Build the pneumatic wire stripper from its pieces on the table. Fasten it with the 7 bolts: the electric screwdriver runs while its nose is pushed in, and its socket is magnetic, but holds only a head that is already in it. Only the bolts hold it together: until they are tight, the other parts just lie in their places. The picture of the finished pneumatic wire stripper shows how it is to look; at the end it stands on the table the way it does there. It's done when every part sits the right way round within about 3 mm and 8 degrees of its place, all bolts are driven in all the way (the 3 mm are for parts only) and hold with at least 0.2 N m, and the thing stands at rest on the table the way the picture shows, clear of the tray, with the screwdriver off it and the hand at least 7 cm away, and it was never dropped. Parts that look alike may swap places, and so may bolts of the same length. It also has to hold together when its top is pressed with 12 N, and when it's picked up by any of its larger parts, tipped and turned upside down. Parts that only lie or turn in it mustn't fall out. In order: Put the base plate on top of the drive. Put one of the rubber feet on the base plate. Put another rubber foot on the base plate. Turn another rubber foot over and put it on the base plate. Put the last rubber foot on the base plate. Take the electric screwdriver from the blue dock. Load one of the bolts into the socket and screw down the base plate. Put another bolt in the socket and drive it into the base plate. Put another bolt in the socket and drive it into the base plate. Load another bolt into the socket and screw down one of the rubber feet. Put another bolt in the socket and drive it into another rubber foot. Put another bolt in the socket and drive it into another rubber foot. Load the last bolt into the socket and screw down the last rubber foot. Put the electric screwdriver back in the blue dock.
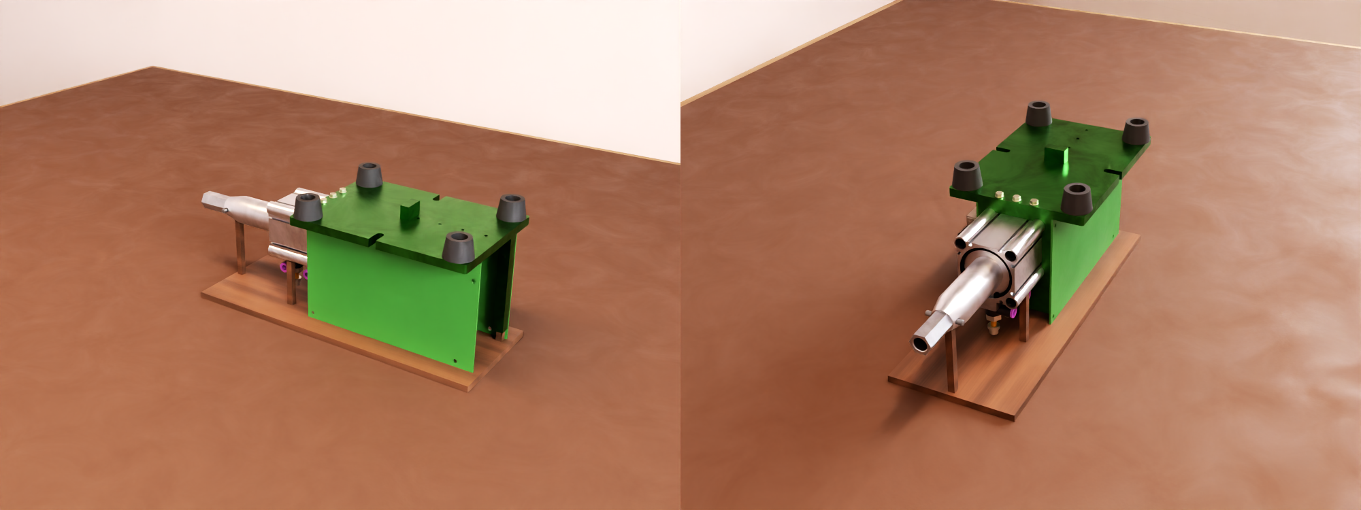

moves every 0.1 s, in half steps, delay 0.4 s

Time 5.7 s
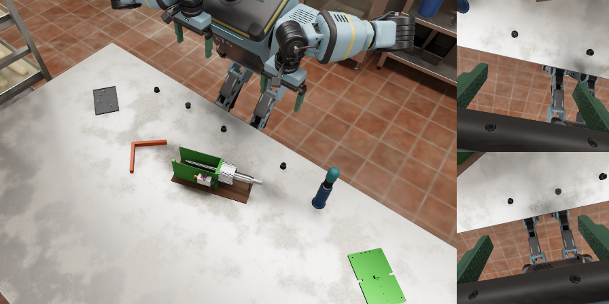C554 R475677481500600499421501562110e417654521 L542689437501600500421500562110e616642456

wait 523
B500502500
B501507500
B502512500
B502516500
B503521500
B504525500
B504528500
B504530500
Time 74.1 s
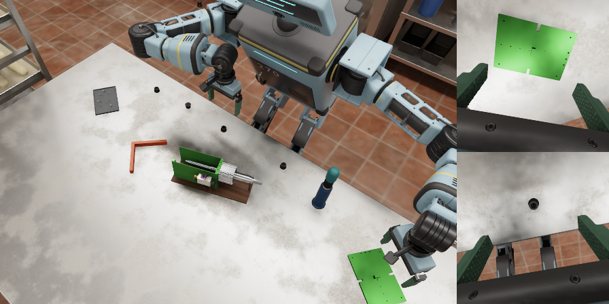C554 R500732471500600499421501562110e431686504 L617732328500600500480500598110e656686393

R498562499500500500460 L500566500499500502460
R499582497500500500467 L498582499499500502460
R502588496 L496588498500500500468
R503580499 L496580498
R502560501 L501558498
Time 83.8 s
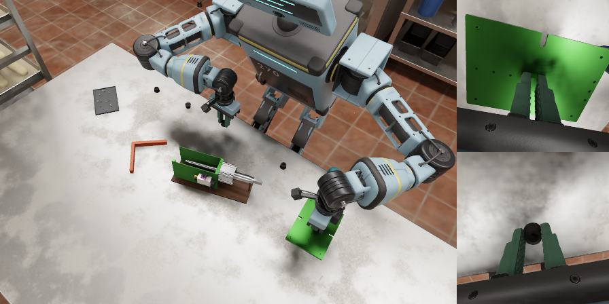C554 R500757471500600500421500562022e432701506 L563734359500600500560500580007e636690382

L412494558500536500500e417500486
L412496558500536500500
L410496557500536500500
L412496558500536500500
L416494560500534500500e412494508
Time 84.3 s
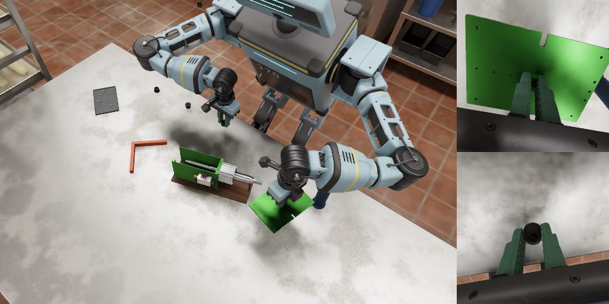C554 R500757471500600500421500562022e432702506 L539731375500600501584500555007e615691377

L416494560500534500500
L414496559499536502500
L412500558502536501500
L413498556502536501500e411492529
L414500559499536502500
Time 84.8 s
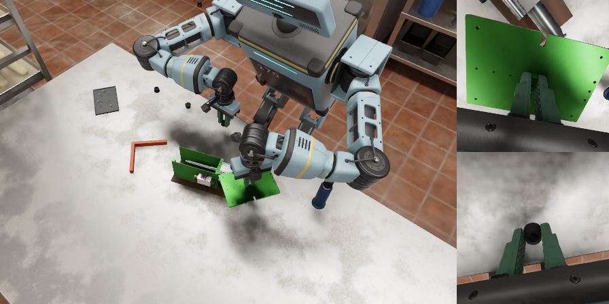C554 R500756471500600500421500562022e432701506 L515730391501600501597499524007e589690379

L415500561499536502500
L416502560499536502500
L420508555499534502500
L436516542500528500500e441496547
L467524521500516500500
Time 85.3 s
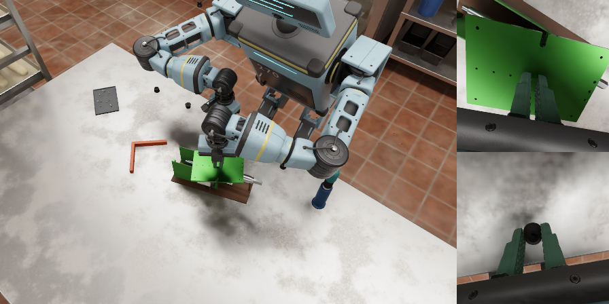C554 R500756471500600500421500562022e432702506 L491731408501600501599499488007e564689388

L494524504
L505514498
L503502497
L501500498
R499500502 L501500498
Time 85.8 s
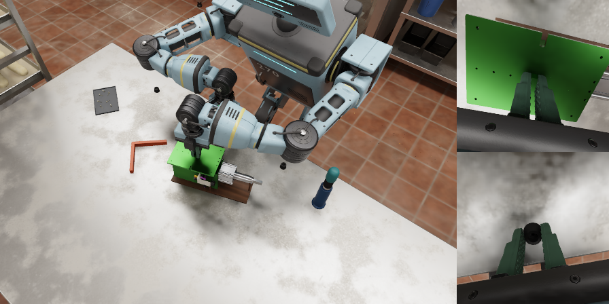C554 R500757471500600500421500562022e432701507 L478736417501600501595500468007e551690398

L501500498
L501500498
hold
hold
hold
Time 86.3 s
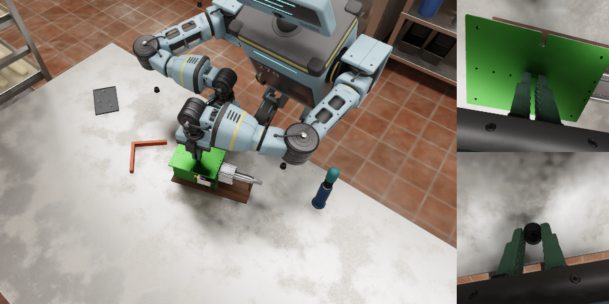C554 R500756471500600500421500562022e432701507 L478737417500600501595500468007e552691397

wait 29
L499498502
L499500502
L501500503
L501500503
L500500500
L500502500
L500504500
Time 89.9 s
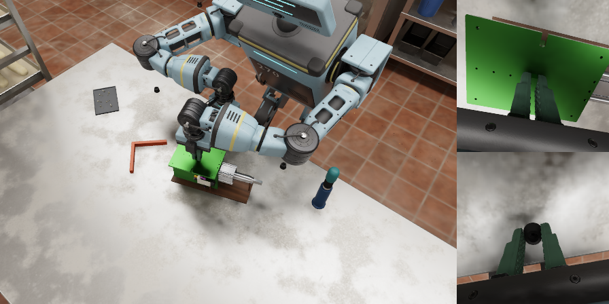C554 R500757471500600500421500562022e432701507 L478738417500600501595500468007e552691397

L500504500
L500502500500500500500
hold
L500500500500500500500
hold
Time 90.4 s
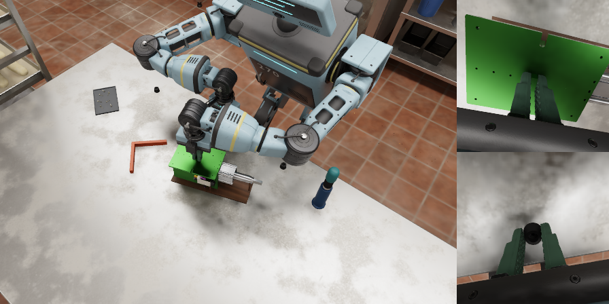C554 R500756471500600500421500562022e432701507 L478738417500600501595500468007e552692397

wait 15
L500502500500500500517
hold
hold
hold
L500496500
L500488500
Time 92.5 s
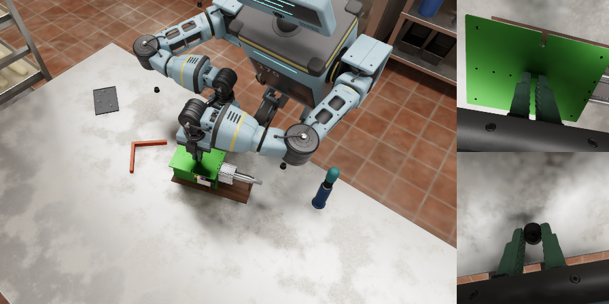C554 R500756471500600500421500562022e432701507 L478739417500600500595500468023e552692397

L500472500
L498458499
L498458499
L502470501
L502484501
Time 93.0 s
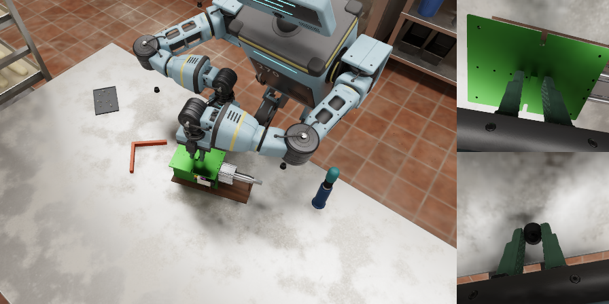C554 R500757471500600500421500562022e432701507 L478736417500600500595500469024e552690397

hold
hold
hold
hold
hold
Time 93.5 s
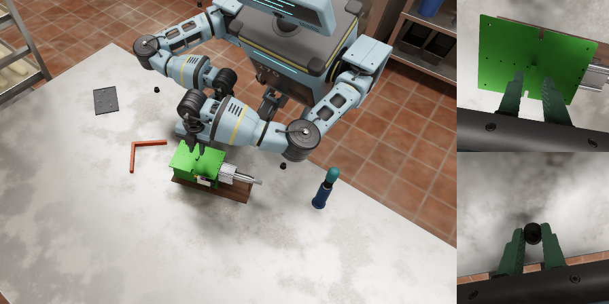C554 R500756471500600500421500562022e432701507 L478729417500600500595500468024e552687397

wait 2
L500496500
R500490500497500501500e504514506 L500484500
R499474497e508514512 L500468500e499494508
R498460499e511496515 L499456502499500502500
R498448499e513478516 L500448500e499474517
R500440500499500502500e516464520 L501438498e499464522
R500438500e518456523 L500436500498500499500e501452524
R500440500e520454528 L500436500e503444529
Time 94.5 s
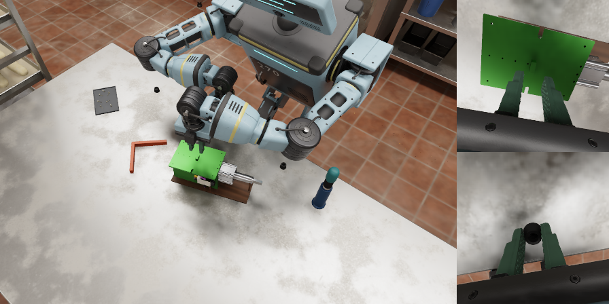C554 R500752471499600499421500562022e433702509 L478723417500600500595500468024e551684398

R501444498e527456533 L501446503e507448534
R503456499e530464537 L502460501e508458536
R504472502e532478538 L500476500502500501500e508474536
R503490503503500499500e531498535 L500496500503500499500e506494533
R502502501 L500508500
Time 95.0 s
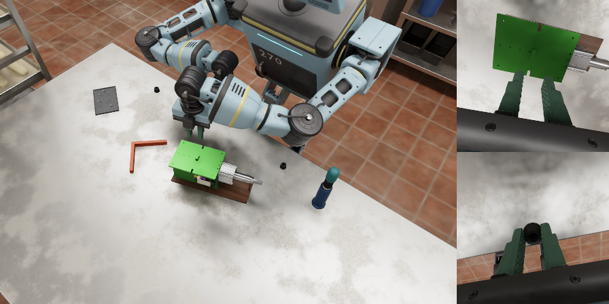C554 R499735471499600498422500562022e436692512 L478706417500600499595500468024e551671403

Re509508510
hold
hold
hold
R500498500
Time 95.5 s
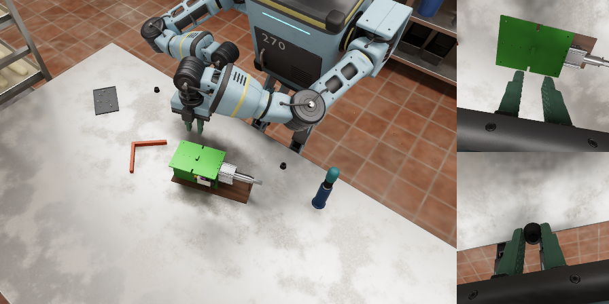C554 R500731471500600500422500562022e441691518 L478703417501600500595500468024e552669409

hold
hold
hold
hold
hold
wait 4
